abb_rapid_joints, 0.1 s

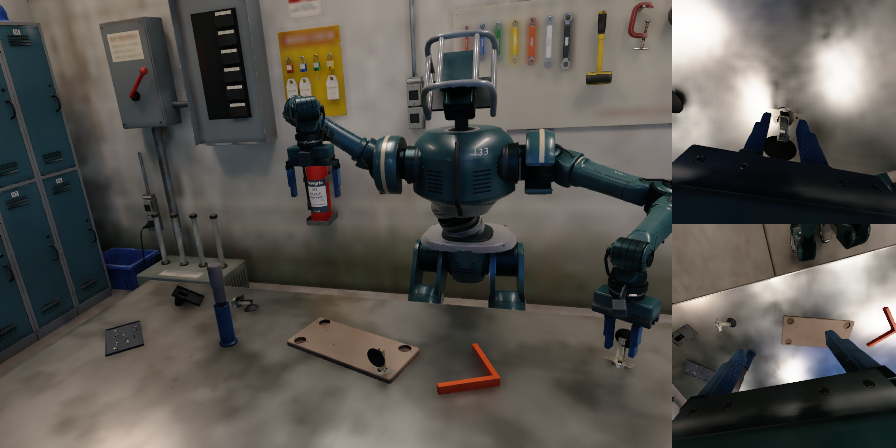R joints -16 127 35 103 -52 94 -149, 386 -328 355, 0 0 -100, 0 100 0, 110. L joints 66 61 -73 89 -101 85 -4, 480 371 48, 0 0 -100, -52 -86 0, 36. Torso joints 331. Base. Camera 1499 170 677, -88 -35 -32, -34 93 -10
T_ROB_R: MoveAbsJ [-16.3,127.4,34.7,102.9,-52.1,93.8,-148.9], vmax, fine, tool0;
T_ROB_R: g_MoveTo 110.0;
T_ROB_L: MoveAbsJ [66.3,61.2,-73.4,89.5,-101.0,85.3,-3.8], vmax, fine, tool0;
T_ROB_L: g_MoveTo 36.2;
Set_torso [330.8];
Set_base [0.0,0.0,0.0];

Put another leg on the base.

T_ROB_L: MoveAbsJ [65.3,60.7,-73.7,88.6,-101.6,83.9,-4.1], vmax, fine, tool0;
